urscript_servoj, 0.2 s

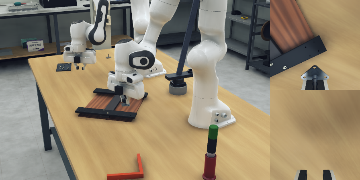R joints -26 8 19 156 -9 16 -53, 456 -399 83, 1 0 -100, -81 59 -1, 26. L joints 57 -3 -35 163 -6 19 -127, 396 217 111, 1 0 -100, -44 90 0, 7. Camera 908 1616 789, -34 -86 -39, -93 38 -1
servoj([-0.4557, 0.1417, 0.3232, 2.7258, -0.1512, 0.2796, -0.9272]) # right
rq_move(172) # right
servoj([0.9881, -0.0451, -0.6058, 2.8397, -0.0961, 0.3362, -2.2141]) # left
rq_move(233) # left

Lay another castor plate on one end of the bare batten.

servoj([-0.5454, 0.1390, 0.2842, 2.7236, -0.1296, 0.2791, -1.0711]) # right
servoj([1.0312, -0.0289, -0.5832, 2.8644, -0.0568, 0.3041, -2.4121]) # left
rq_move(254) # left
